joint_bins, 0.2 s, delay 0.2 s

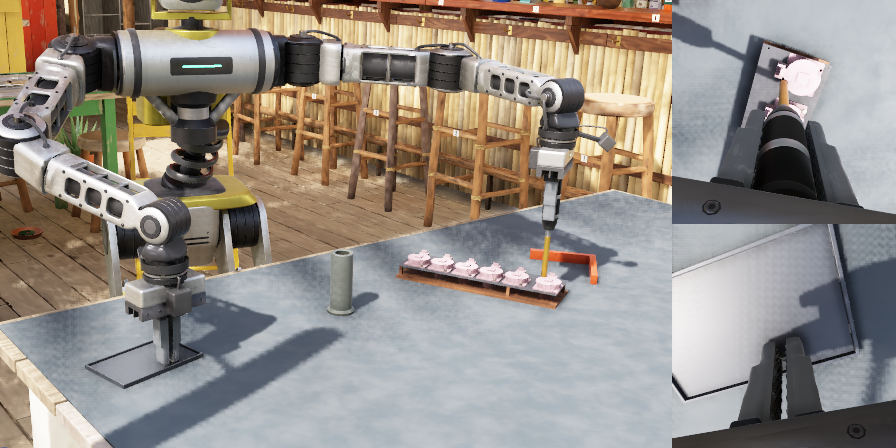R joints 70 27 -90 69 -103 75 -158, 523 -163 17, 0 0 -100, -36 93 0, 6. L joints 87 66 -89 57 -90 87 -144, 470 551 165, 0 0 -100, 70 -71 0, 30. Torso joints 403. Base. Camera 1734 -404 589, -88 37 -29, 38 92 2

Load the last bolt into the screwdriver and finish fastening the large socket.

128 130 129 131 127 130 154 0 127 128 128 128 128 127 128 0 128 128 128 128
